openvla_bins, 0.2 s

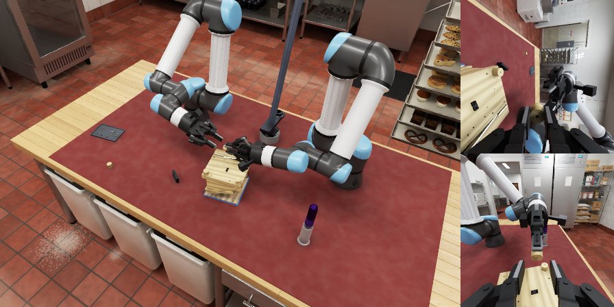R -62 -51 1306, 82 54 -16, -52 60 -61, 40. L 5 -18 1282, -83 -17 53, -20 -79 -57, 21. Camera 1143, 2 -72 -70

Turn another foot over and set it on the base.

133 131 127 128 128 128 120 128 128 128 128 128 128 26
